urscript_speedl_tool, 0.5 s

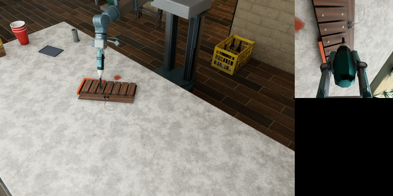R -261 783 1123, -7 87 -48, -11 -49 -87, 33. Base. Camera 936, 0 68 73, 100 0 0

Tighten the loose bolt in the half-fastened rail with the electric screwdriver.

speedl(in_tool([-0.001, 0.023, -0.041, 0.23, 0.00, 0.00]), a=5)
rq_move(215)
set_base([0.000, 0.000, 0.000])
